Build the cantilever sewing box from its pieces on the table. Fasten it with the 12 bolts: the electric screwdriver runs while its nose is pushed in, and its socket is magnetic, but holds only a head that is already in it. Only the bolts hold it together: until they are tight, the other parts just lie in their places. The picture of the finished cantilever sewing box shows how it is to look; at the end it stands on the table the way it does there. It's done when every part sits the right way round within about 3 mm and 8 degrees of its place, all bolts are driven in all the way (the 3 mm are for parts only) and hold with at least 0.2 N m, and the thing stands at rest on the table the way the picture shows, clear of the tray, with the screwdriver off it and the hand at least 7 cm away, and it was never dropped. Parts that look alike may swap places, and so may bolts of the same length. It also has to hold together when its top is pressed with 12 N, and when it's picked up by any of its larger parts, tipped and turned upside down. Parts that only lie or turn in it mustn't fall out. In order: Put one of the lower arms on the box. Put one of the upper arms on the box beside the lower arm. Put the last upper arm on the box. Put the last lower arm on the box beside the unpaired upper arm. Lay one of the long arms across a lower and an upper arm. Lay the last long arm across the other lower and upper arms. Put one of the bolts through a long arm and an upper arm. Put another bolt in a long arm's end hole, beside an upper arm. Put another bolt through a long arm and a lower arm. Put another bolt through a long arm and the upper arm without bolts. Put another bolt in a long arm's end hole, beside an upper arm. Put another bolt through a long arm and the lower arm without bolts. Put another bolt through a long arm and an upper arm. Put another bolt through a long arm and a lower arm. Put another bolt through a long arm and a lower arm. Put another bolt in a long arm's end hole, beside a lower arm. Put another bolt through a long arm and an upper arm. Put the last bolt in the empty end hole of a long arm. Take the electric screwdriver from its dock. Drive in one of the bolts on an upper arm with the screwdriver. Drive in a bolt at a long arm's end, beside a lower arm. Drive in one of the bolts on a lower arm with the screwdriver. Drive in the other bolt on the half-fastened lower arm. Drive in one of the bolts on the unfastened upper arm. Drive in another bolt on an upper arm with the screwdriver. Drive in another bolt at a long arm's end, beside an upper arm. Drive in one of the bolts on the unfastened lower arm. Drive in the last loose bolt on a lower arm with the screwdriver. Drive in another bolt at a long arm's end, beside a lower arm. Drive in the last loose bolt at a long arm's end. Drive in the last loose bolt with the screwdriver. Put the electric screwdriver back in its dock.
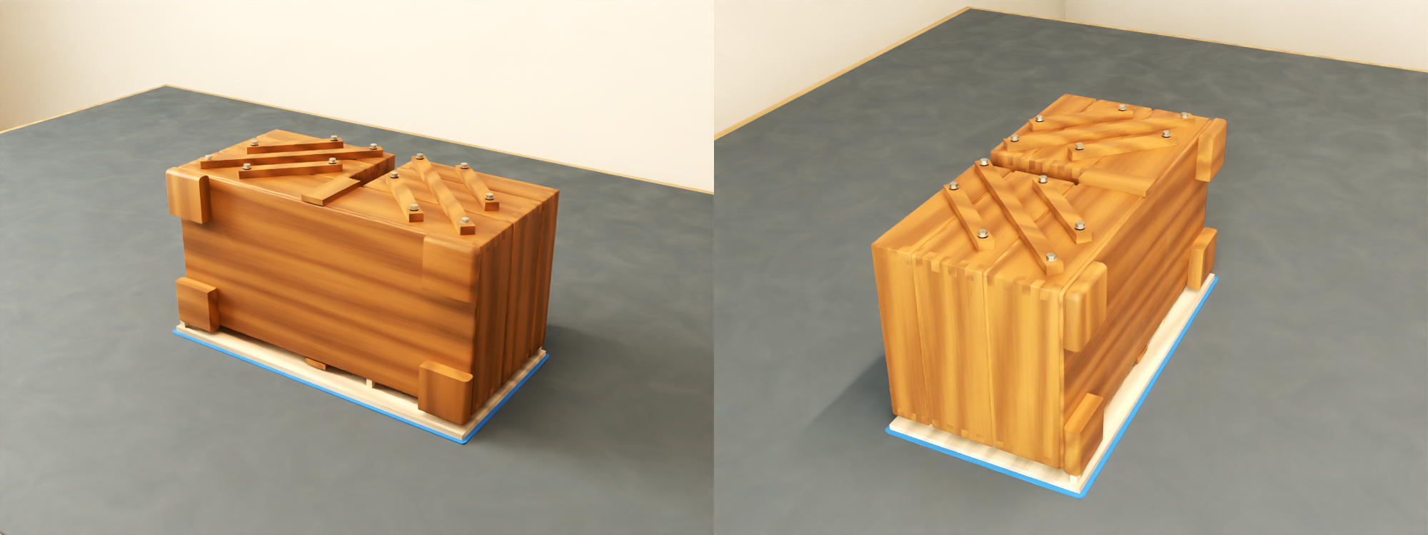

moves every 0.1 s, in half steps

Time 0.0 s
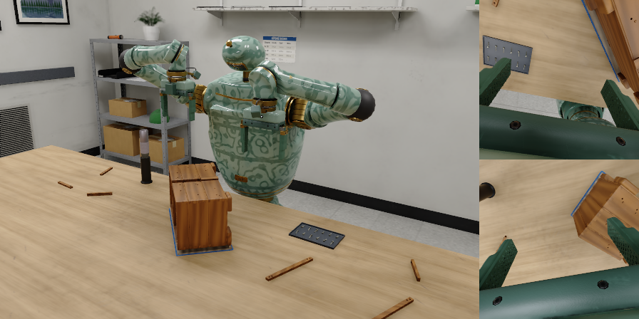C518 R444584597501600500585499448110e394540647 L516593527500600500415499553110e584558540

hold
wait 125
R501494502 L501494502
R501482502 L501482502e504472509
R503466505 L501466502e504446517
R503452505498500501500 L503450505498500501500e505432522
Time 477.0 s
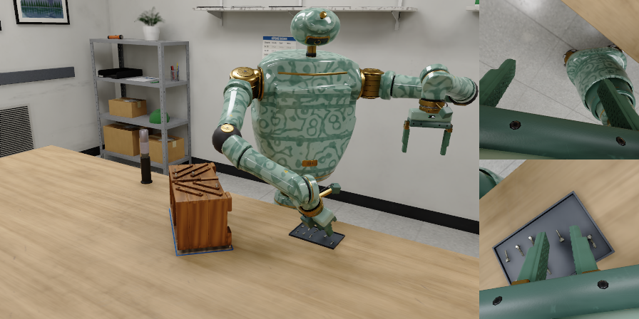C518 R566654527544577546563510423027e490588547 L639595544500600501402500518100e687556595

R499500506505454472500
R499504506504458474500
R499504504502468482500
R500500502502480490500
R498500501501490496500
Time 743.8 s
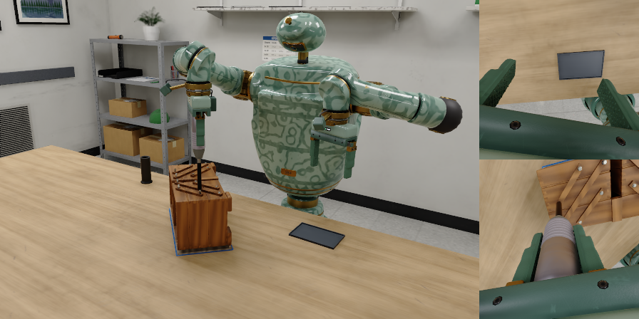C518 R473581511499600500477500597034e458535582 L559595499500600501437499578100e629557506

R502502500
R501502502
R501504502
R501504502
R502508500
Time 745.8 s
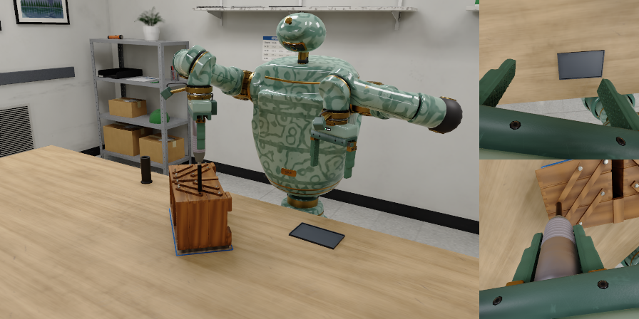C518 R473584511499600500477500597034e458536582 L559595499500600501437499578100e629557506

hold
hold
R500508500
hold
hold
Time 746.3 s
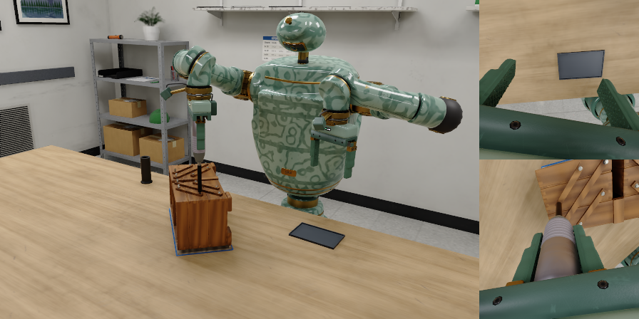C518 R473584511499600500477500597034e457536582 L559595499500600501437499578100e629557506

hold
R500508500
hold
hold
hold
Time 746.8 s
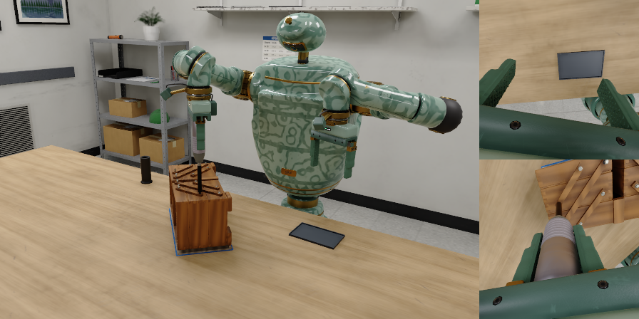C518 R473584511499600500477500597034e457537582 L559595499500600501437499578100e629557506

hold
hold
Re502494500
R502508500
hold
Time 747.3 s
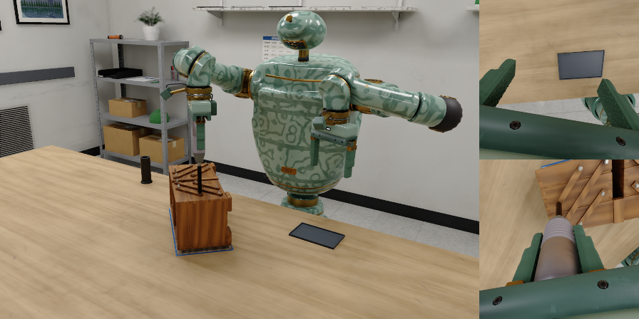C518 R473584512499600500477500597034e458535583 L559595499500600501437500578100e629557506

hold
R500508500
R500508500
hold
hold
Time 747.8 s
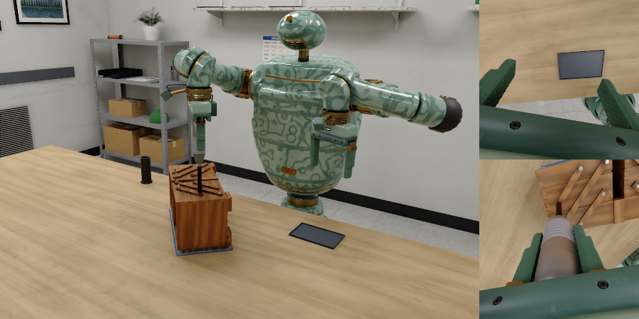C518 R473584511499600500477500597034e458536583 L559595499500600501437500578100e629557506

R500508500
hold
hold
hold
R500508500
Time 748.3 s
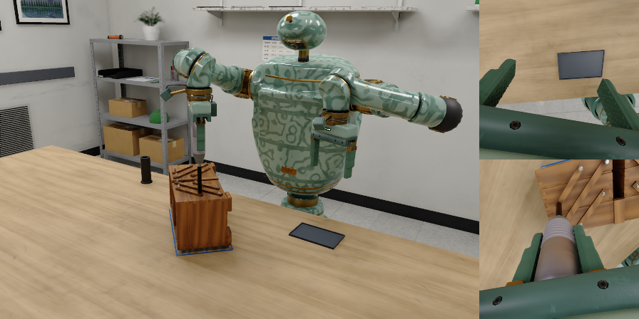C518 R473585511499600500477500597034e458536583 L559595499500600501437500578100e629557506

hold
hold
hold
R502508500
hold
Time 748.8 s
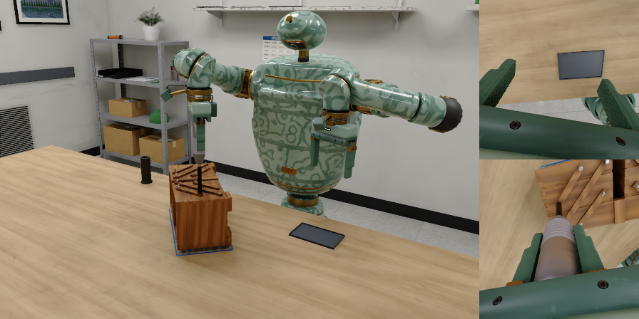C518 R473585511499600500477500597034e457536583 L559595499500600501437500578100e629557506

R500508500
hold
hold
hold
R500508500
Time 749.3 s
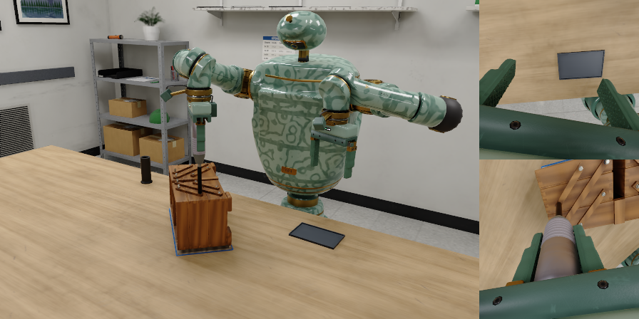C518 R473585511499600500477500597034e458536583 L559595499500600501437500578100e629557506

hold
hold
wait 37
R500494502
R497478503
R480476514
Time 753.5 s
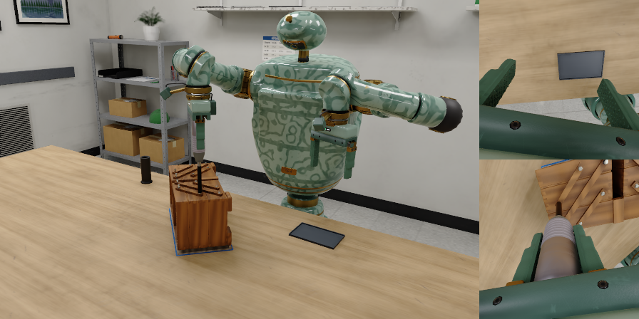C518 R472583512500600500477500597034e457535583 L559595499500600501437499578100e629557506

R459476527
R444486536
R437492538
R447496532
R463500524
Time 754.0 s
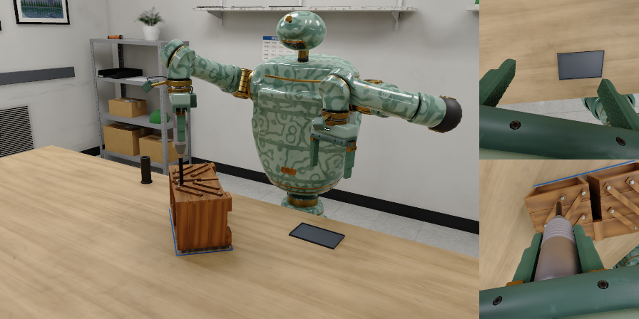C518 R458581520500600500477500597034e449533592 L559595499500600501437499578100e629557506

R482502514
R495502505
R500502500
R502502500
R501502502
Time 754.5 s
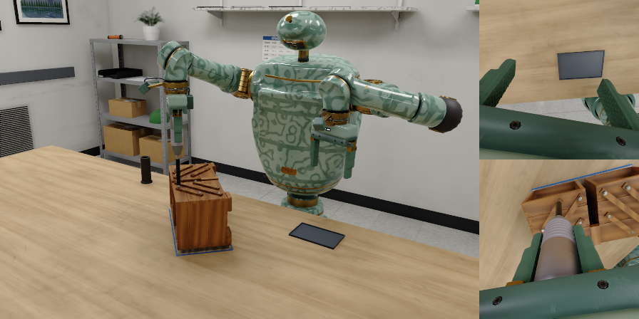C518 R457582521499600500477500597034e447533593 L559595499500600501437499578100e629557506

R501502502
R501504502
R502506500
R500508500
R500506500
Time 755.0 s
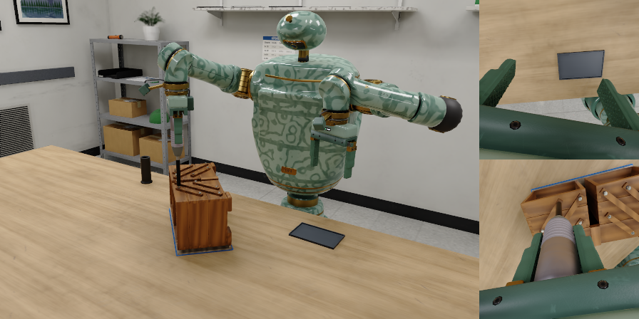C518 R457583521499600500477500597034e447534593 L559595499500600501437500578100e629557506

hold
hold
hold
hold
hold
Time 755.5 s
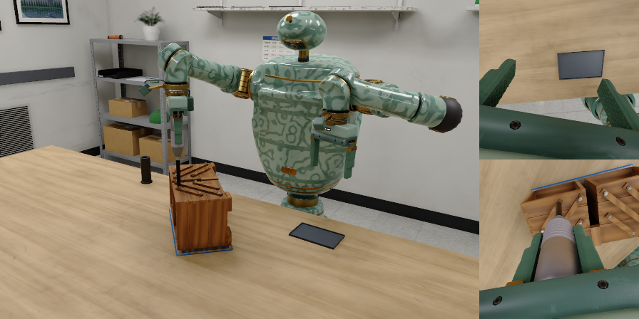C518 R457583521499600500477500597034e447534593 L559595499500600501437499578100e629557506

R502506500
hold
R500506500
R500508500
hold
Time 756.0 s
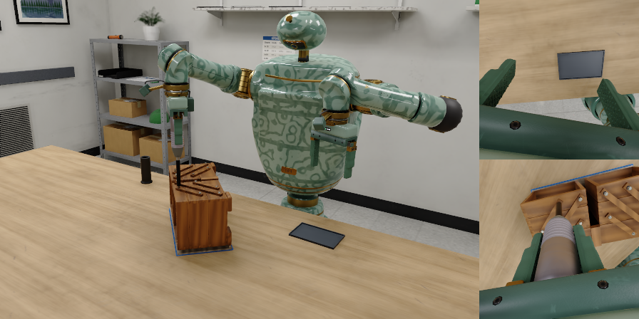C518 R457584521499600500477500597034e447534593 L559595499500600501437500578100e629557506

hold
hold
R500508500
hold
hold
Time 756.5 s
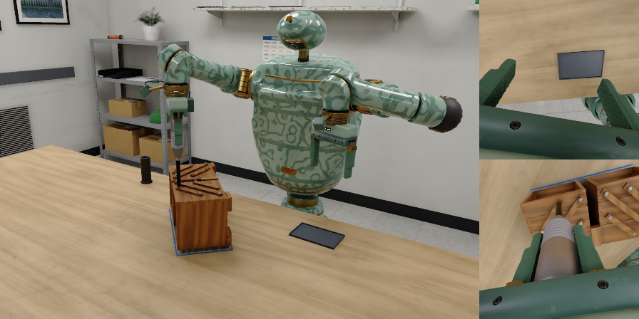C518 R457584521499600500477500597034e447535593 L559595499500600501437500578100e629557506

hold
R500508500
hold
hold
R500508500
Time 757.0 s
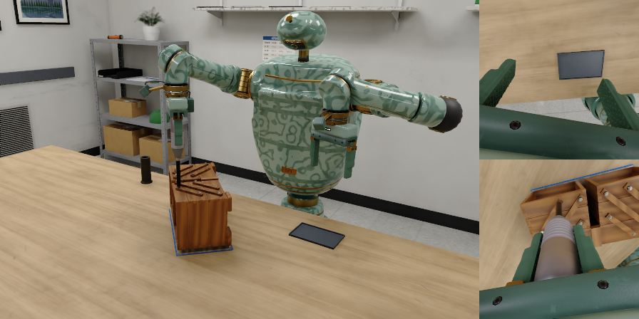C518 R457584521499600500477500597034e447535593 L559595499500600501437500578100e629557506

hold
hold
hold
hold
hold
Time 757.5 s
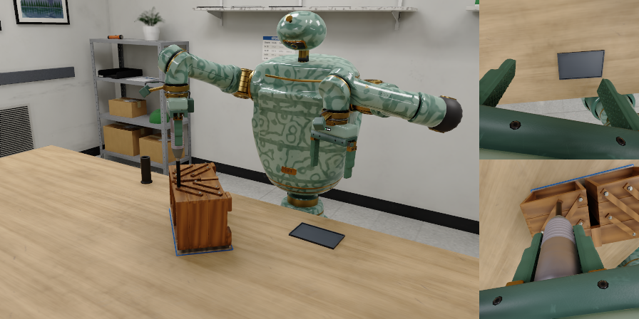C518 R457584521499600500477500597034e447535593 L559595499500600501437500578100e629557506

hold
hold
R500508502
hold
R500508500
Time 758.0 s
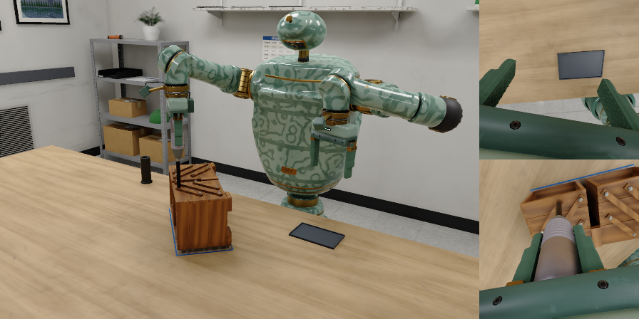C518 R457584521499600500477500597034e446535593 L559595499500600501437500578100e629557506

hold
hold
R500508500
hold
hold
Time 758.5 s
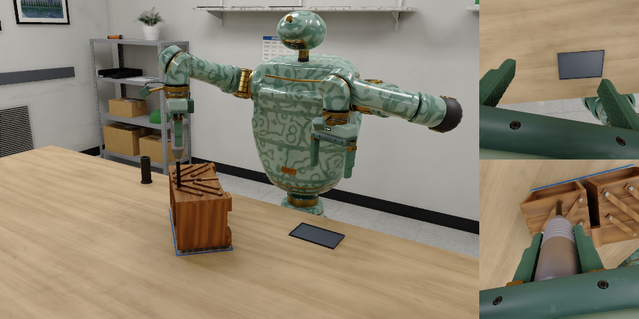C518 R457585521499600500477500597034e446535593 L559595499500600501437500578100e629557506

R500508500
hold
hold
R500508500
hold
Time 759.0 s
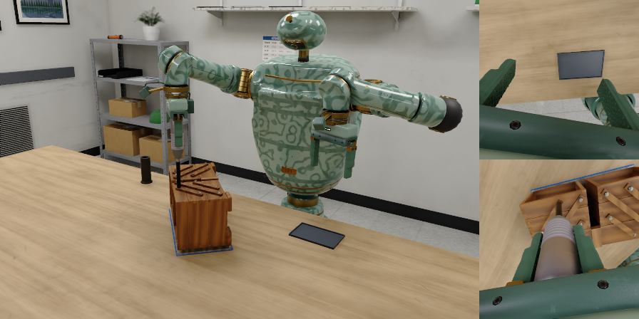C518 R457585521499600500477500597034e446535593 L559595499500600501437500578100e629557506

R500508500
hold
R500508502
hold
R500508500
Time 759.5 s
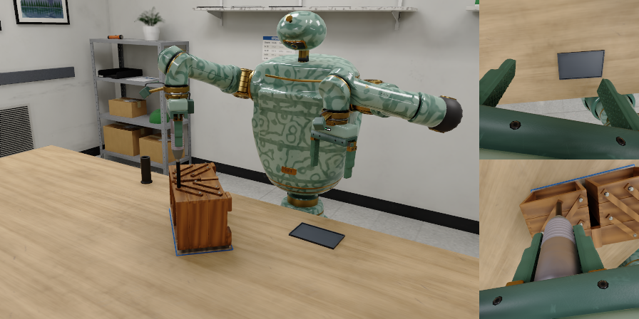C518 R457585521499600500477500597034e446535593 L559595499500600501437499578100e629557506

hold
R500510500
hold
R500508500
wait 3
R500500500
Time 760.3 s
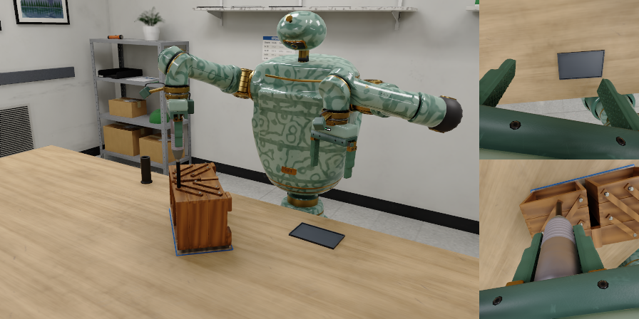C518 R457585521499600500477500597034e446535593 L559595499500600501437500578100e629557506

R500486500
R498478508
R495472519
R492474535
R491486547
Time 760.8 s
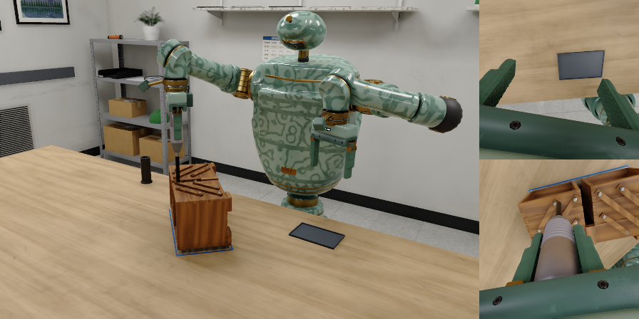C518 R456580525499600500477500597034e444532597 L559595499500600501437499578100e629557506

R491496545
R492500533
R495500519
R500502508
R501502502
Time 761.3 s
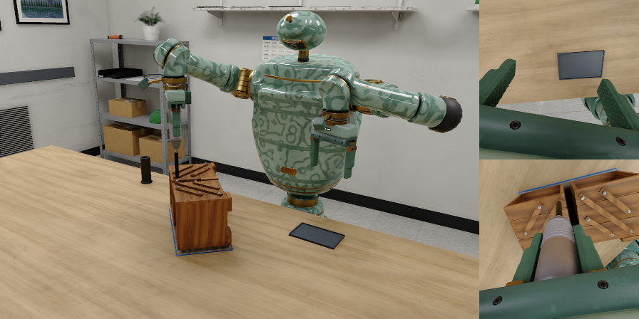C518 R454581532499600500477500597034e440533603 L559595499500600501437499578100e629557506

R502502500
R501502502
R501502502
R501502502
R500504500
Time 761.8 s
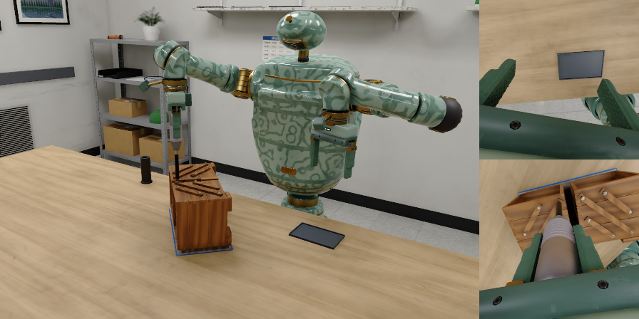C518 R454582532499600500477500597034e439533603 L559595499500600501437500578100e629557506

R500506500
R500508500
hold
R500506502
hold
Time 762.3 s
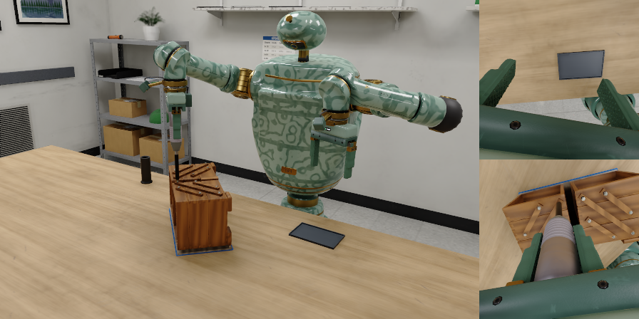C518 R454583532499600500477500597034e439533603 L559595499500600501437499578100e629557506

hold
hold
hold
R500504500
hold
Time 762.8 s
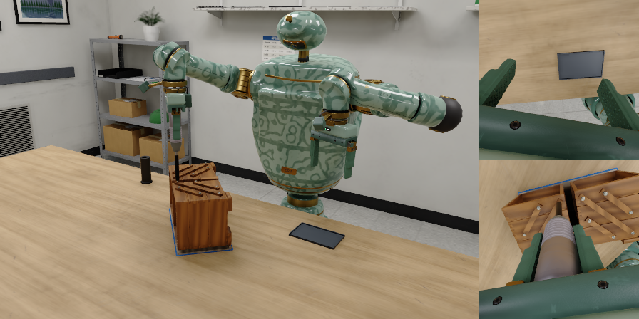C518 R454583532499600500477500597034e439534603 L559595499500600501437500578100e629557506

hold
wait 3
R500506500
hold
hold
R500506500
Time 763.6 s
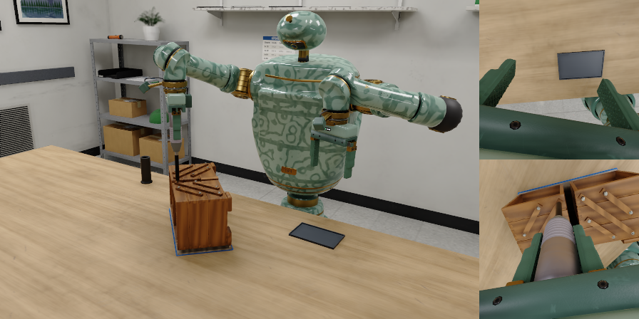C518 R454583532499600500477500597034e439534603 L559595499500600501437499578100e629557506

R500508502
hold
hold
R500506500
R500508500
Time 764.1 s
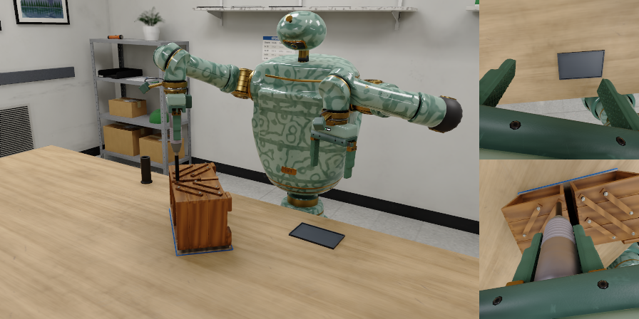C518 R454584532499600500477500597034e439534603 L559595499500600501437499578100e629557506

hold
hold
hold
R500508500
hold
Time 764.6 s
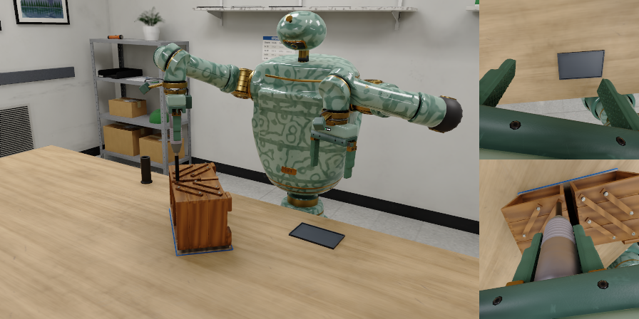C518 R454584532499600500477500597034e439534603 L559595499500600501437500578100e629557506

hold
R500508500
hold
hold
hold
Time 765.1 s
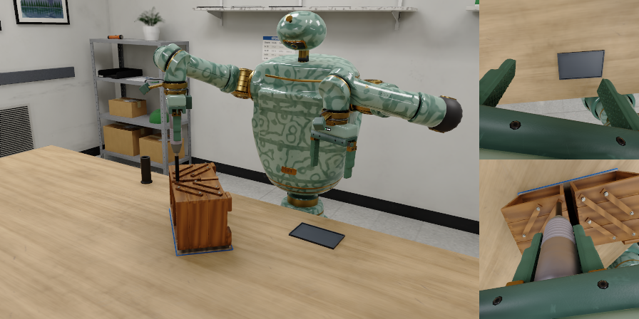C518 R454584532499600500477500597034e439534603 L559595499500600501437500578100e629557506

hold
hold
hold
R500508502
hold
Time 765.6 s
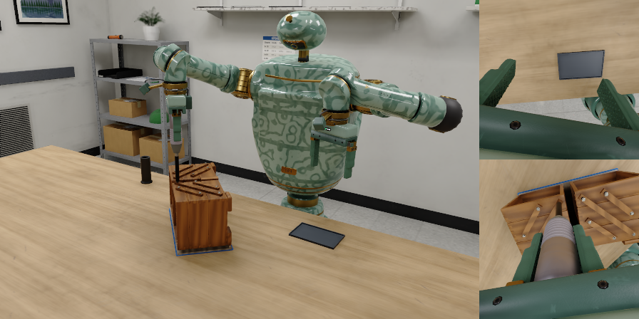C518 R454584532499600500477500597034e439534603 L559595499500600501437499578100e629557506

hold
hold
R500508500
hold
hold
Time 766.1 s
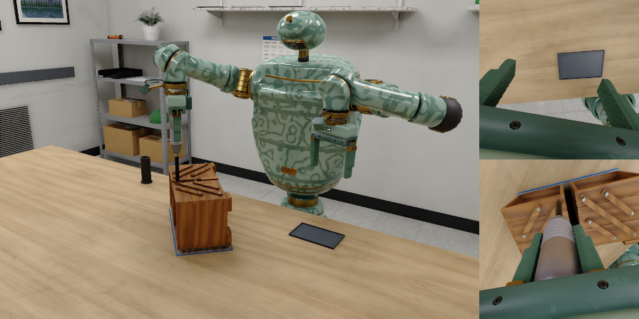C518 R454584532499600500477500597034e439535603 L559595499500600501437500578100e629557506

hold
R500508500
hold
hold
hold
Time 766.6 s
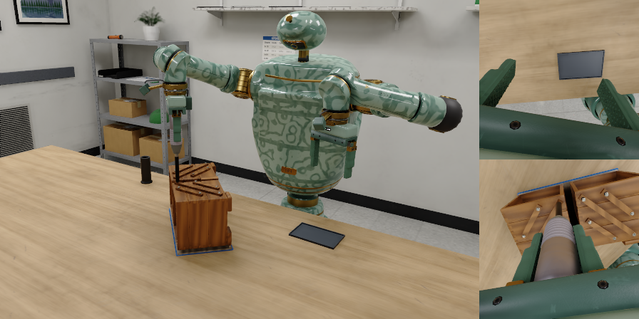C518 R454585532499600500477500597034e439535603 L559595499500600501437500578100e629557506

R500508500
hold
hold
hold
R500508502
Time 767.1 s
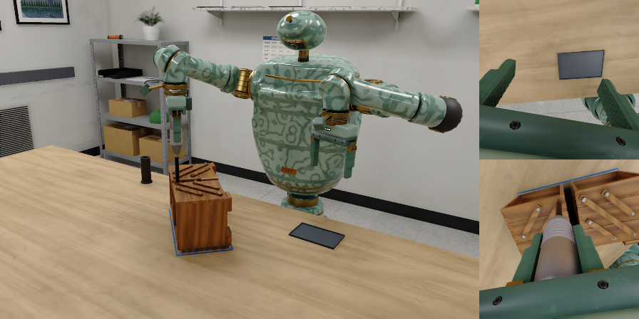C518 R454585532499600500477500597034e439535603 L559595499500600501437500578100e629557506

hold
hold
hold
R500508500
hold
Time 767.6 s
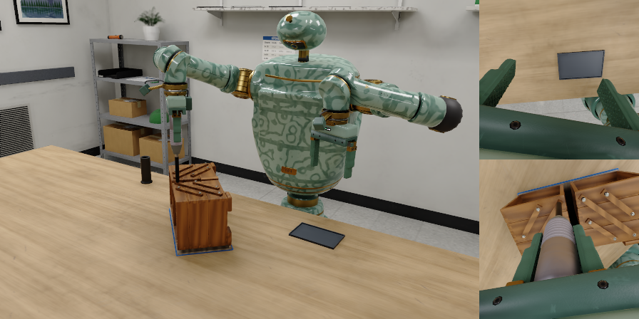C518 R454585532499600500477500597034e439535603 L559595499500600501437499578100e629557506

hold
hold
hold
R498500500
R498488500
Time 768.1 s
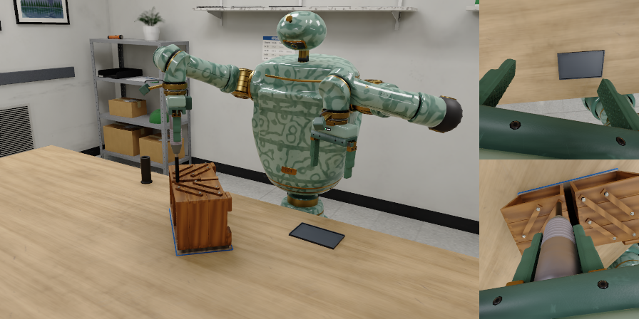C518 R454584532499600500477500597034e439535603 L559595499500600501437499578100e629557506

R496480509
R494474523
R492476541
R492486551
R491496547
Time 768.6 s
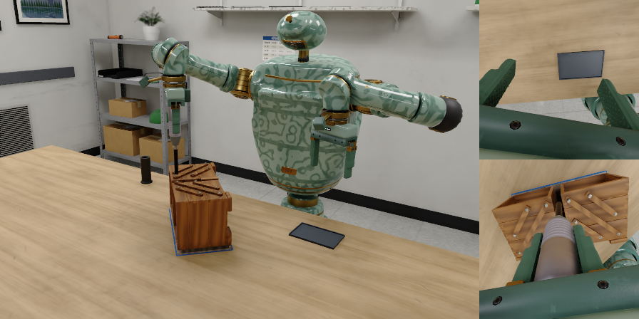C518 R452580540499600500477500597034e436533610 L559595499500600501437499578100e629557506

R492500533
R495502519
R500502508
R501502502
R500502500
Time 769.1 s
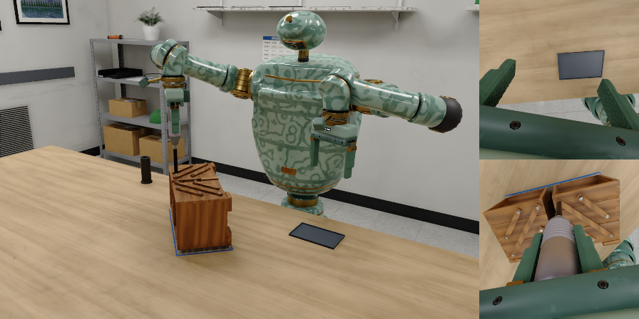C518 R451582544499600500477500597034e434533614 L559595499500600501437499578100e629557506

R500502502
R500502502
R500502502
R500504500
R500508500
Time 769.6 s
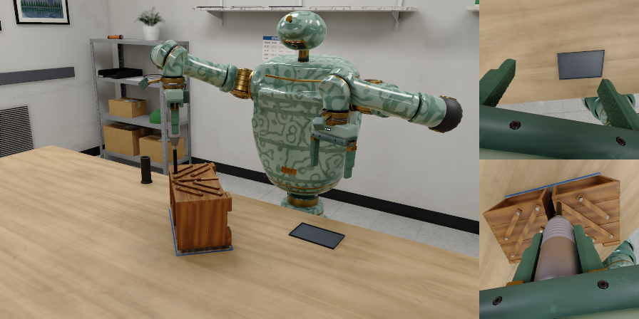C518 R451582544499600500477500597034e433534614 L559595499500600501437500578100e629557506

R500510502
hold
hold
R502506500
hold
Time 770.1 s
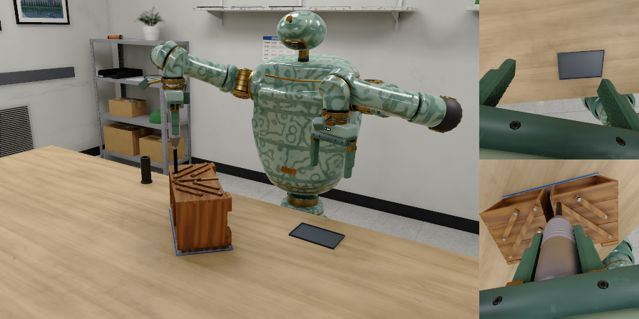C518 R451583544500600501477499597034e433534614 L559595499500600501437499578100e629557506

hold
R498504500
R502498500
R502494499
R500492500
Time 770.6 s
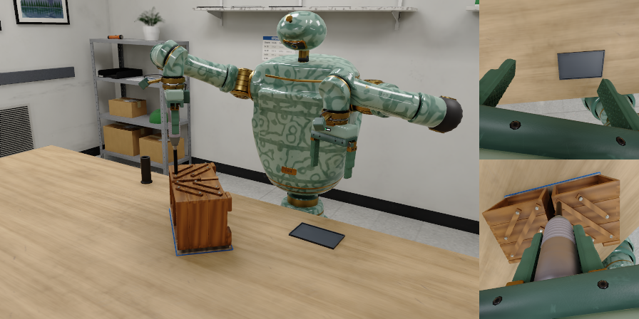C518 R451582544499600500477500597034e433534614 L559595499500600501437499578100e629557506

R500490502
hold
hold
hold
hold
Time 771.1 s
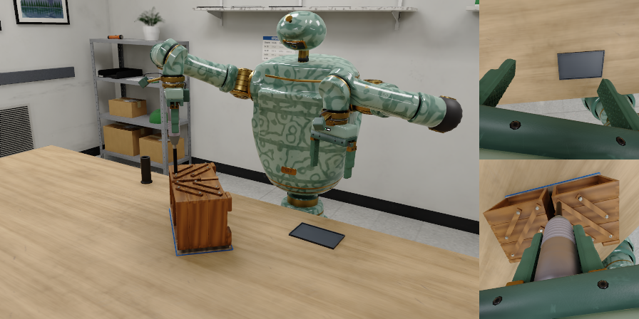C518 R451581544499600500477500597034e433533615 L559595499500600501437499578100e629557506

hold
hold
hold
hold
hold
